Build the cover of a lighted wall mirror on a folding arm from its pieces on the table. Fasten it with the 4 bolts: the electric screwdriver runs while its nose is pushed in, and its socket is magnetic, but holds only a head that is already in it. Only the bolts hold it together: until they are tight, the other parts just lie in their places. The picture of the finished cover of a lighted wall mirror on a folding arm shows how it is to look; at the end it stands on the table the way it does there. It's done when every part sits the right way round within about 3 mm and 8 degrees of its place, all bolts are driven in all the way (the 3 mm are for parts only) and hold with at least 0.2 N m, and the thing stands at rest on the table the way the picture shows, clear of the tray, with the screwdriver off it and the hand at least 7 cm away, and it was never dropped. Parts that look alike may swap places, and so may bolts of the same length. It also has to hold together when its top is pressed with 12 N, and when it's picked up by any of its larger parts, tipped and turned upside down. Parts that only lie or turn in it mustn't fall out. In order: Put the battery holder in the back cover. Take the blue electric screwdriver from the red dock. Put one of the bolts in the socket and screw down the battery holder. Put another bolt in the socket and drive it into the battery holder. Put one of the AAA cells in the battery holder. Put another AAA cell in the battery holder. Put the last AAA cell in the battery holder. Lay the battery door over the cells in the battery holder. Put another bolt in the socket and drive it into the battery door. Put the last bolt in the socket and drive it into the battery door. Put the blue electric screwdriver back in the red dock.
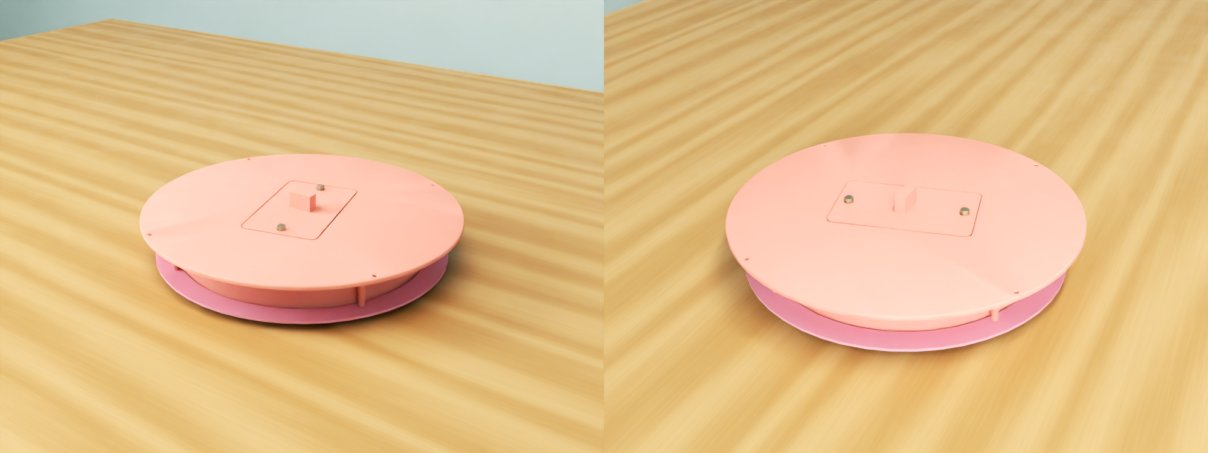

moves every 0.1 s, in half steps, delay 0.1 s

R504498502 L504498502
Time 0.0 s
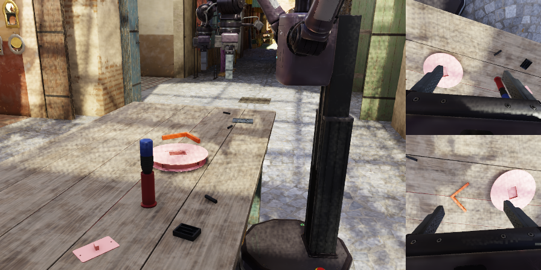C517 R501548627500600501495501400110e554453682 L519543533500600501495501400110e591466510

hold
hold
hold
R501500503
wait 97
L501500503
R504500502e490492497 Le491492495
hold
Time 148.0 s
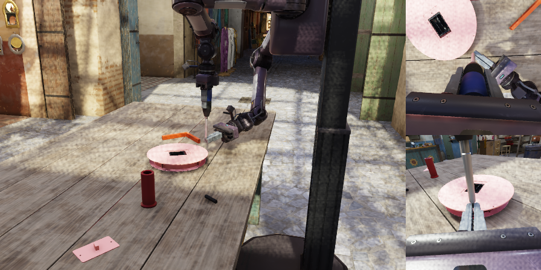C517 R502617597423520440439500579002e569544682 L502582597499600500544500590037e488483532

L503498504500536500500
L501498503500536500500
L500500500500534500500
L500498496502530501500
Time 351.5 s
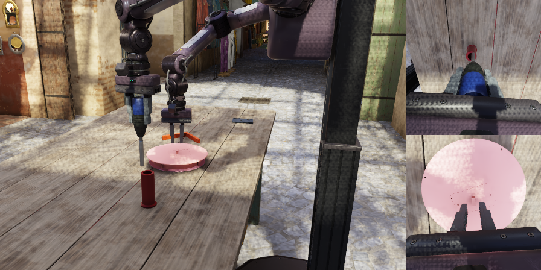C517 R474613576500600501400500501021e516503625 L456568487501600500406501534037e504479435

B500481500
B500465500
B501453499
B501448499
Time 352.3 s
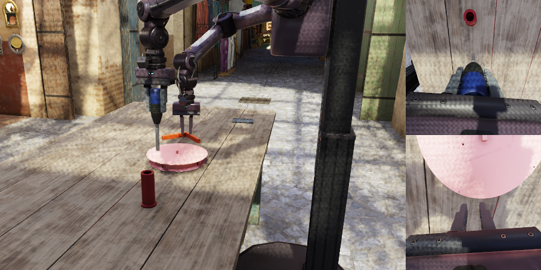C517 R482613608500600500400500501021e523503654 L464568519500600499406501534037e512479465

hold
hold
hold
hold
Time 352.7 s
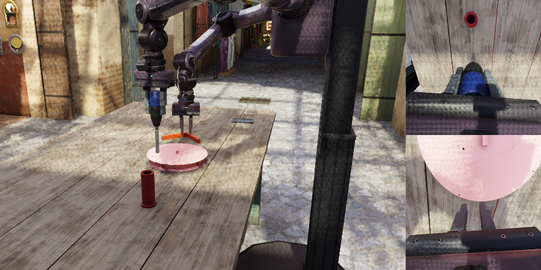C517 R482613604501600501400501501021e523504654 L463569515501600500406501534037e512479464

hold
hold
hold
hold
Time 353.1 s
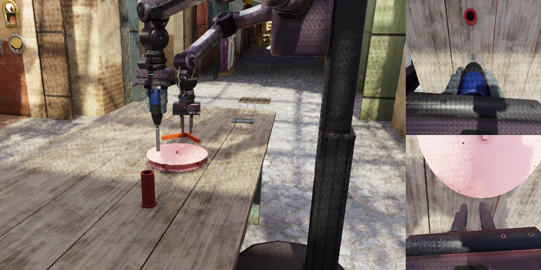C517 R482613606500600501400500501021e523503654 L464568517501600499406501534037e511479465

hold
hold
R505498507500502500488
R510498515500506500500
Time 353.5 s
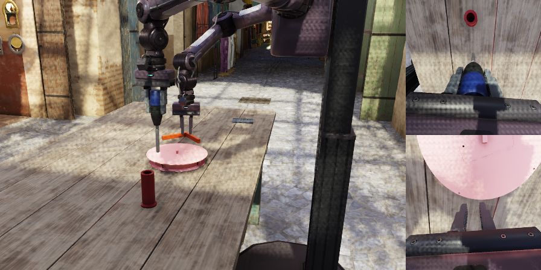C517 R482613606501600501400501502021e523503654 L464569517501600500406501534037e511479465

R518500526500512500500
R528502545502522501500
R539504564504530500500
R550506581503536499500
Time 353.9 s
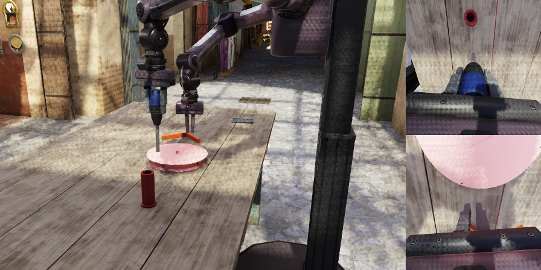C517 R487614615501600502402500517009e527504663 L464569517501600500406501534037e511479465

R557508589503542499500
R558508595504544497500
R559508593504544497500
R558508595505546498500
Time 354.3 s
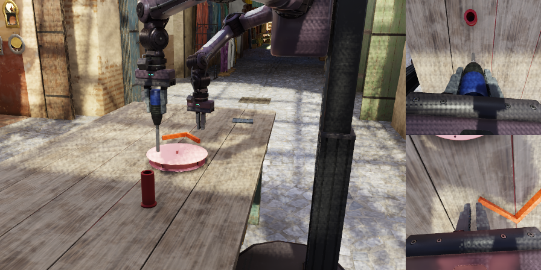C517 R500616635503600504412501548009e539504679 L464568517501600500406501534037e512479465

R558508595504544497500
R558506595504544497500
R558506595504544497500
R558506595502544496500
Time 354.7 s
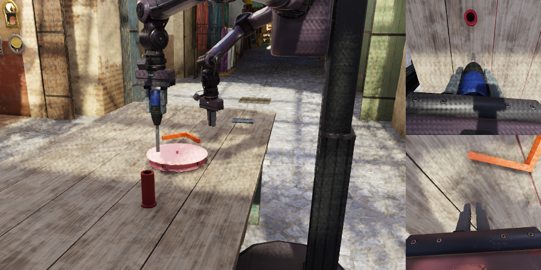C517 R513617656507600506434500575009e554503691 L464568517501600500406501534037e512479465

R558504595502544496500
R556506595502544496500
R556508594502544496500
R559510593502544496500
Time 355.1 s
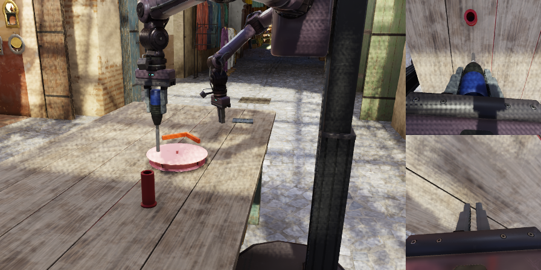C517 R525619676511599504463501593009e569500699 L464568517501600500406501534037e511479465

R559508593502544496500e543488516
R558508590500544496500
R556508591500544496500
R558506590501544494500
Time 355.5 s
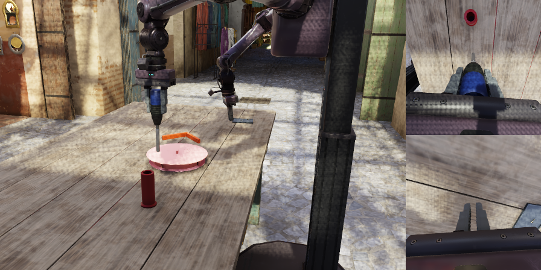C517 R538621697515599500496501600009e580498702 L464568517501600500406501534037e511479465

R557504589500544496500
R557506589499544497500
R558510590500544496500
R559510588500544496500
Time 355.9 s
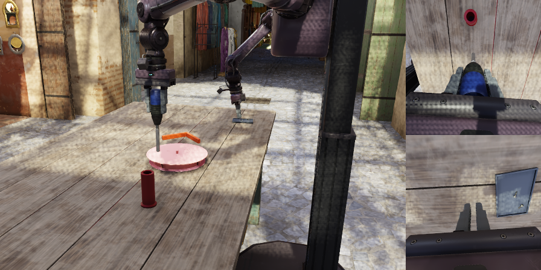C517 R551623717518598493530501595009e585498702 L464568517501600500406501534037e511479465

R555508584499542497500
R548508576499536497500
R537508558499530497500
R525508538501520498500
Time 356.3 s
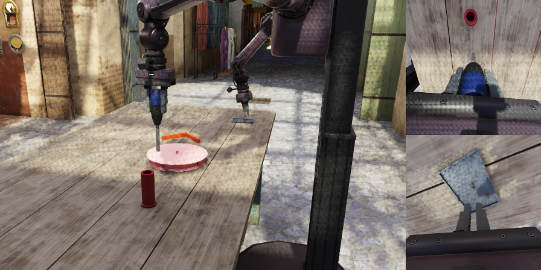C517 R561625733517598487556501583009e584502701 L464568517501600499406501534037e511479465

R516506522501512498500
R509502509
hold
hold
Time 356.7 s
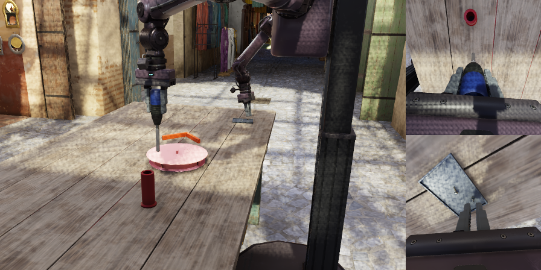C517 R563626736517598486560500580009e582504701 L464568517501600499406501534037e511479465

hold
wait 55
R504502497498500499500
R505506496496502495500
R507508495493504492500
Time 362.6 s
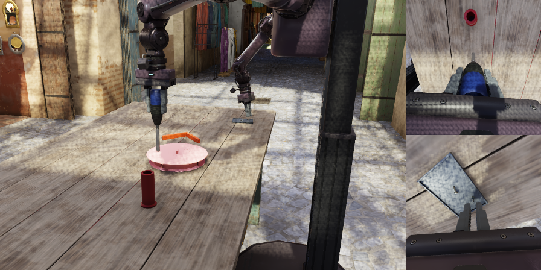C517 R564627736519597485561501580009e580506700 L464568517501600499406501534037e511479465

R507510495493504492500
R506512494495504493500
R503512495
R504510497499500497500
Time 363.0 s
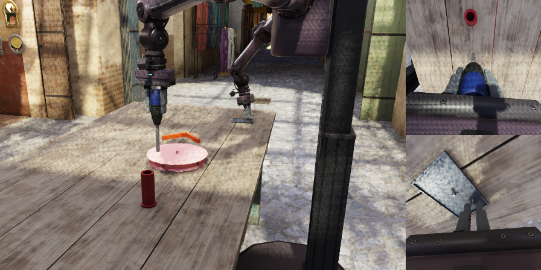C517 R564630735523595480563501578009e574513696 L464568517501600499406501534037e511479465

R505508498498500499497
R502504496500500500500
hold
R501496498500500500504
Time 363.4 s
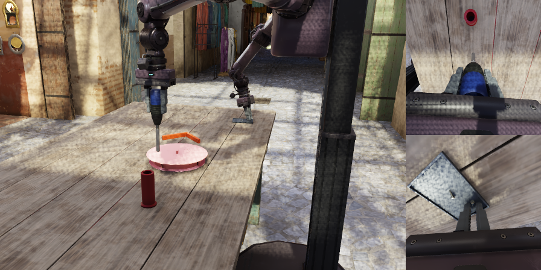C517 R565632735524595480563501578004e572515694 L464568517501600499406501534037e511479465

R501496498500500500504
R502498496500500500504
hold
hold
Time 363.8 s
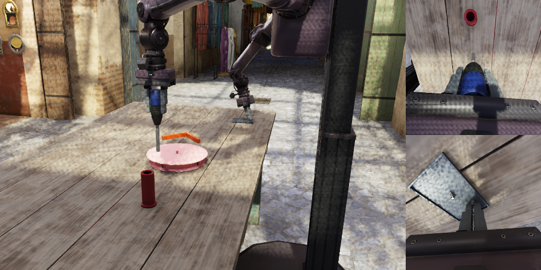C517 R565632735524595480563501578002e571515694 L464568517501600499406501534037e511479465

hold
R500498500
R497498501
hold
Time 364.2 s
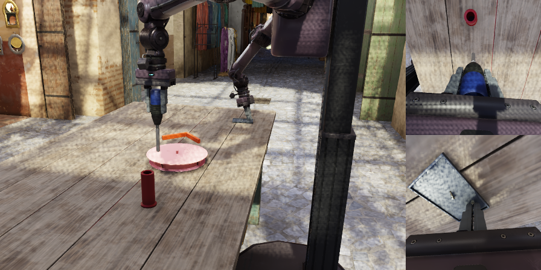C517 R564632736524595479563501578002e570516693 L464568517501600499406501534037e511479465

R498496499502500501515
R498496499502500501507
L503496499
hold
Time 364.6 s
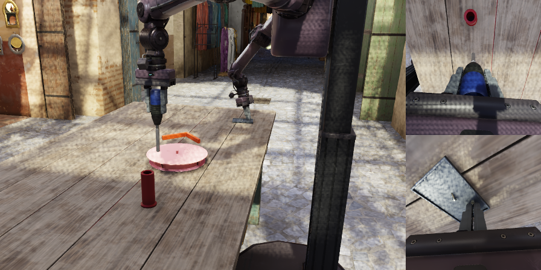C517 R563631736524595480563501578002e571516694 L464568517501600499406501534037e511479465

hold
hold
R504498497
R506502497503500506500
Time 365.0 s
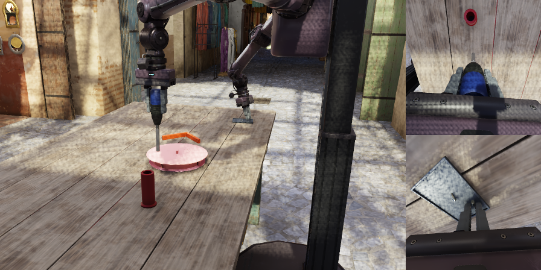C517 R563631736524595480563501578008e571516694 L464568517501600499406501534037e511479465

R506502497509500514500
R505504498517500523500
R504504497523500528500
R501502498520500526500
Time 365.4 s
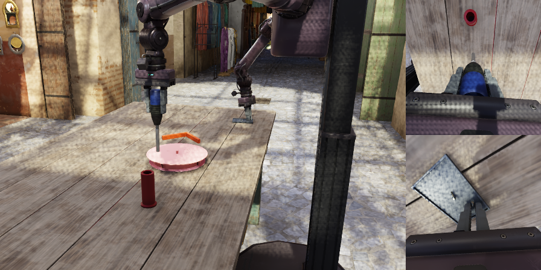C517 R564632736509599493562500578008e588505701 L464568517501600500406501534037e511479465

R501502498514500521497
hold
R501500498503500504500
R501500498500500500504
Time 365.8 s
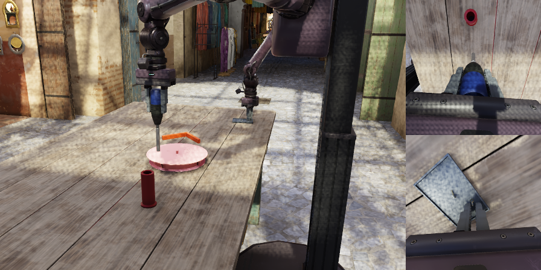C517 R564632736500600499562501578002e595501702 L464568517501600499406501534037e511479465

R501500498500500500504
hold
hold
hold
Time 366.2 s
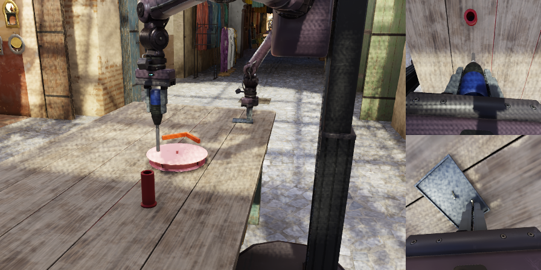C517 R564632736500600499562501578002e595501702 L464568517501600499406501534037e511479465

hold
hold
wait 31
R501496498 L506498506500504500500
R501492498 L511500517500510500500e490492510
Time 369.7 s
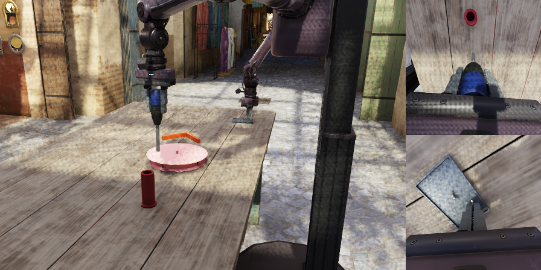C517 R564632736500600499562501578002e595501702 L464568517501600499406501534037e511479465

R502486496e501488503 L520502535500520500500e482484517
R500480491500498500500 L528504554500528500500
R493476478501492503500 L537506567500538500500
R489480458503486504500 L544510578502544501500
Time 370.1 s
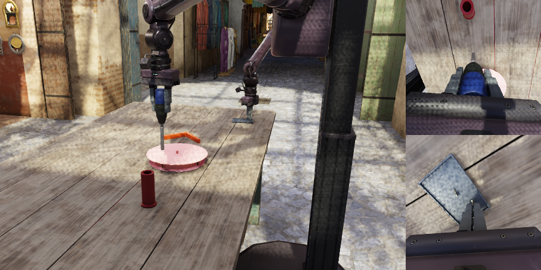C517 R563629735500600499561501579002e597498703 L469570527501600499413501550037e507477470

R480480435503480506500 L545508585502546501500e460494549
R475484416503474506500 L545508585500548500500
R473488406504472509500 L544506587500548500500
R471492401503470511500 L546508588501548498500
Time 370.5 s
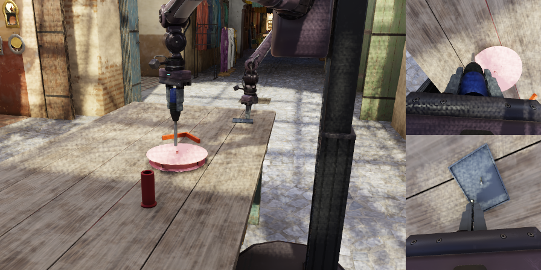C517 R558626720495600502547501588002e603493703 L478572546500600499437501578037e498477482

R472492396504468509500 L545506585503548499500
R468490394504466509500 L544504583502548501500e465496579
R466490393502468510500 L543504584502548501500
R467492392501468512500 L544506587501546498500
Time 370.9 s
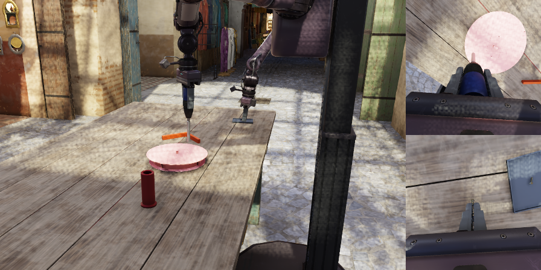C517 R550624697487599503524500597002e602492703 L488574565500600499470501595037e490476499

R467492392501468512500 L545508585500546500500
R467490392499468511500 L544504583502548501500e487500593
R470488391500468509500 L542504575502544501500
R472486392499468511500 L534504564500538500500
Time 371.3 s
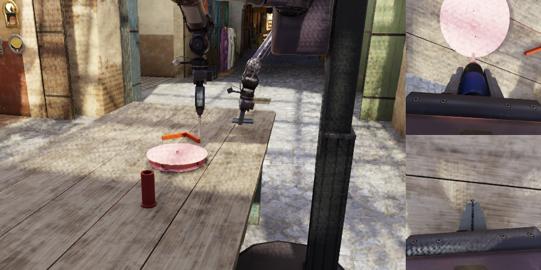C517 R542622674479598499499501600002e598496702 L498576584500600499505501600037e487477519

R471488394499468511500 L527504546501528498500
R471492394499468511500 L520502531503518499500
R473490390497468510500 L512500516502510501500
R474488391497468510500
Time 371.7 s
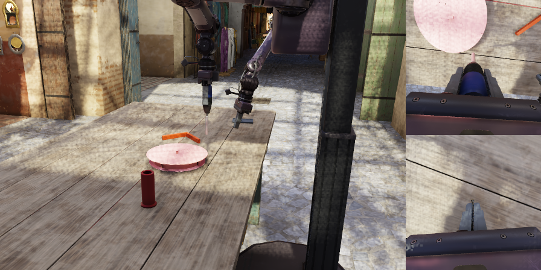C517 R535620651473596492475501597002e591503701 L503577594500600500524500597037e487478528

R474488391497468510500e449540489
R472490395494468511500 Le501498503
R468488399493468512500
R468490403492472516500
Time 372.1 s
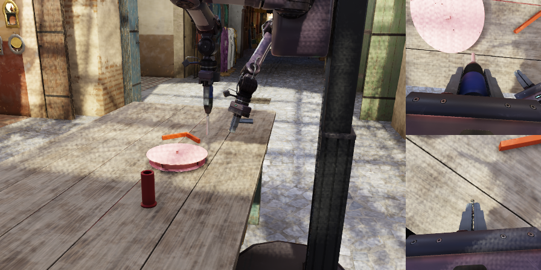C517 R528618627469593481452501587002e580511697 L504577594500600500525500597037e487478528

R466496411483478523500
R462496423477484531500
R459498437469490540500
R456500451463498548500
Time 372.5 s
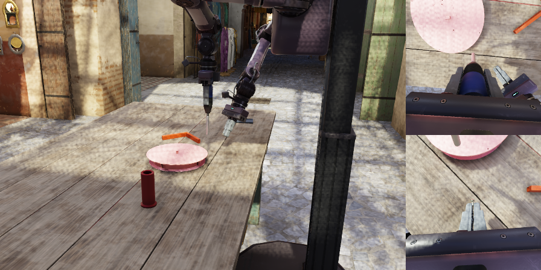C517 R520617609456582464438501579002e577519693 L504577594500600500525500597037e487478529

R453500461458500553500
R454500464457500554500
R458498468462502550500
R465498472467502544500
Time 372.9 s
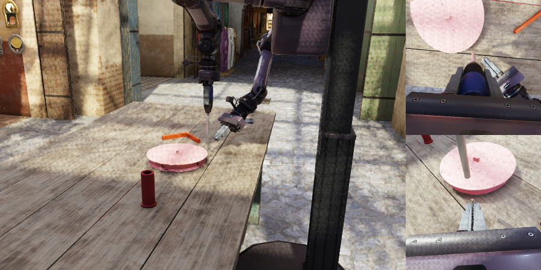C517 R509617600431546444437501578002e578532684 L504577594500600500525500597037e487478528

R477498479476500532500
R488498484482500520500e498540465
R493498492490502510500
R497498496497500505500 L503496499
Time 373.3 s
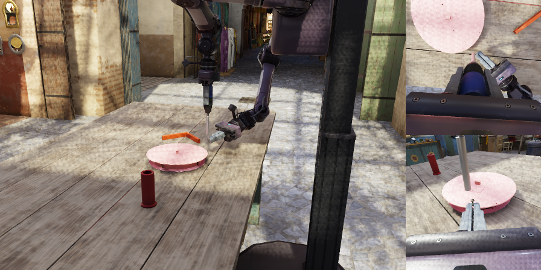C517 R504617596423520439438500578002e578541675 L504578594500600500525500597037e487479528

L502496501500500500500
hold
hold
L502496496
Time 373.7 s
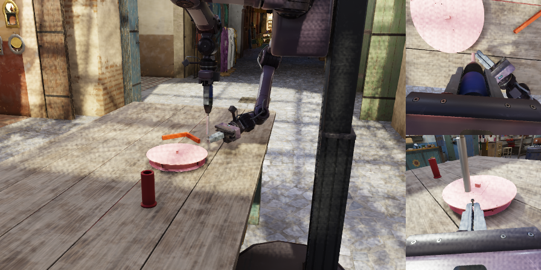C517 R504617596423519439438500578002e578541675 L504578594500600500525500597037e488479529

hold
hold
hold
hold
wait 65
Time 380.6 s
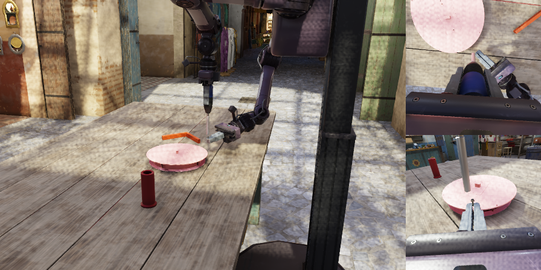C517 R504617596423519439438500578002e578541675 L504577594500600500525500597037e488479528

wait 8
L502498501
L503500504
L505504507
L504506509
L505508507
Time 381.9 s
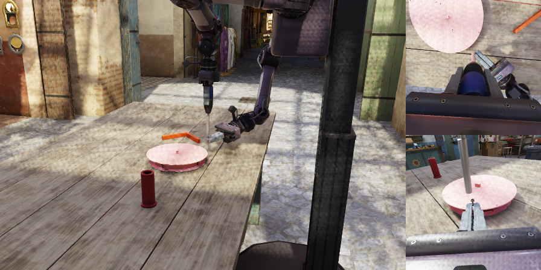C517 R504617596423519439438500578002e578541675 L504579595500600500525500597037e488480531

L504506505
L502504501
L501502498
hold
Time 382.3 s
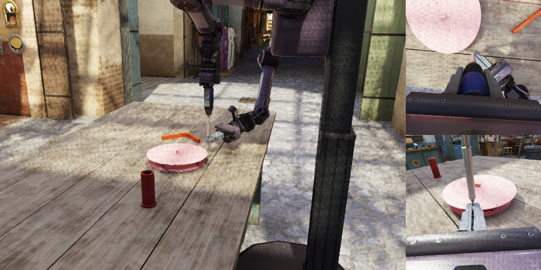C517 R504617596423519439438500578002e578541675 L504580597500600500525500597037e488481532

hold
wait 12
L502500496
L502502496
L500502496500506500500
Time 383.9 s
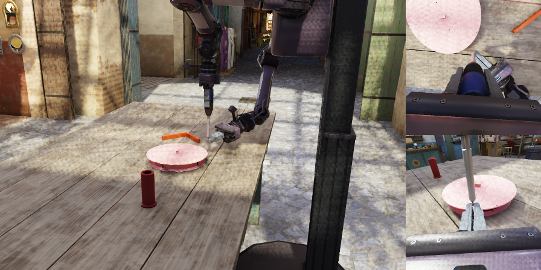C517 R504617596423519439438500578002e578541675 L504581596500600500525500597037e488481532

L500500496500514500500
L502498496500524500500
L504498497499532502500
R503496499500502500504 L504500500499536502500
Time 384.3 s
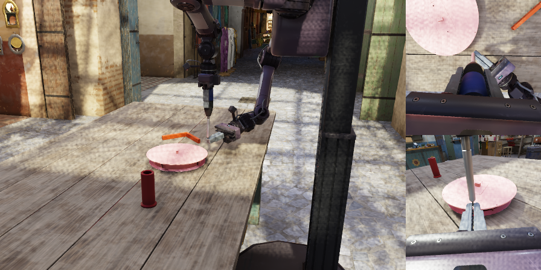C517 R504617596423519439437500578001e578541675 L504581596500600500538500593037e488480532

L504498502500536500500
R501496498499500502500 L500498500500536500500
L498498499500536500500
L500498496500532500500
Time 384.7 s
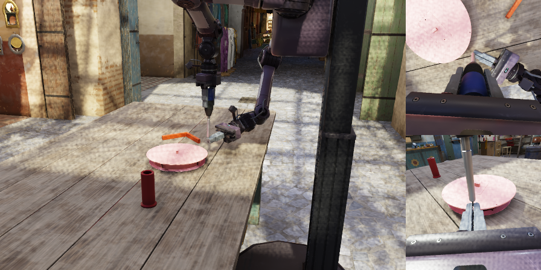C517 R504617596423519439438500578001e578541675 L504581597500600500562500579037e488478533

L501498494502524501500
L503498495502504501500
L504498497500482500500
L505498498499470502500
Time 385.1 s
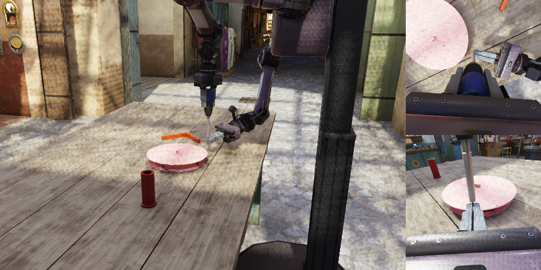C517 R504616596423519439438500578001e578541675 L504581596500600500569500572037e488478533

L503498499500466500500
L500498500500464500500
L500498500500462500500
L501500498500462500500
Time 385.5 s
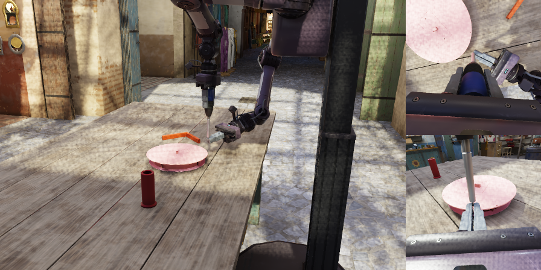C517 R504617596423519439438500578002e578541675 L504581597500600500548500588037e488481532

L500498496500464500500
L500498496500464500500
L502498496500464500500
L502498496499464502500
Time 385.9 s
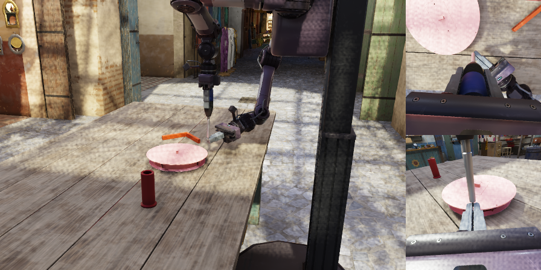C517 R504617596423519439438500578002e578541675 L504582596501600500522500598037e488483531

L504498497499464502500
L504500497500464500500
L501498498500464500500
L501498498500464500500
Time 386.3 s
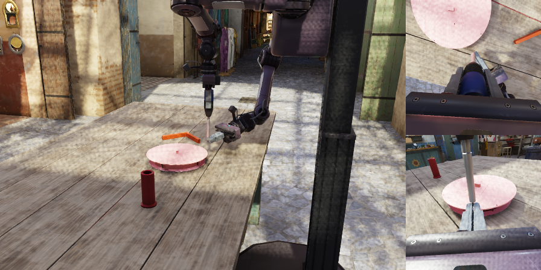C517 R504617596423519439438500578001e578541675 L504582596500600500494500600037e488486530

L501498498500464500500
L502498496500466500500
L502498496500472500500
L502500496500494500500
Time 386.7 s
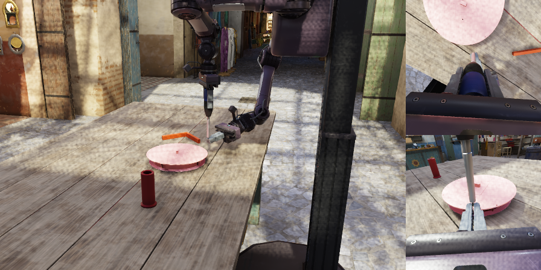C517 R504617596423519439438500578001e578541675 L504582596501600499468501595037e488488530

L501498498500514500500
L501498498500514500500
hold
hold
